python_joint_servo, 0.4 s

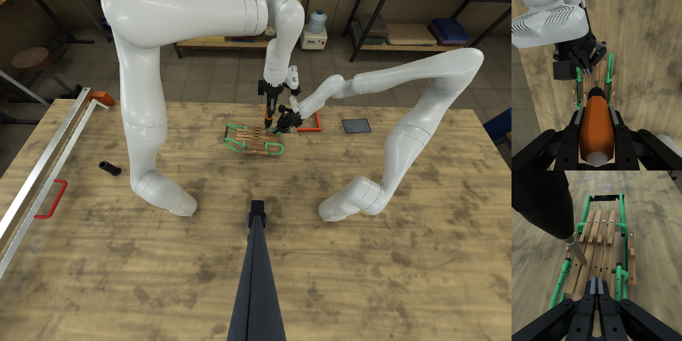R joints -33 65 -65 108 16 34 70, 438 -82 101, -17 70 -69, 99 12 -12, 1. L joints 29 33 -33 73 19 80 29, 408 -38 271, 0 4 -100, -100 0 0, 33. Camera -101 2 803, 41 1 -91, 3 -100 0
right.servo_j([-0.583, 1.138, -1.126, 1.889, 0.284, 0.594, 1.226])
right.gripper.move(0.001)
left.servo_j([0.508, 0.582, -0.571, 1.273, 0.327, 1.399, 0.504])
left.gripper.move(0.033)

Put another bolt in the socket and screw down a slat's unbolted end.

right.servo_j([-0.578, 1.141, -1.116, 1.888, 0.288, 0.591, 1.225])
right.gripper.move(0.006)
left.servo_j([0.510, 0.583, -0.571, 1.271, 0.327, 1.400, 0.503])
left.gripper.move(0.023)
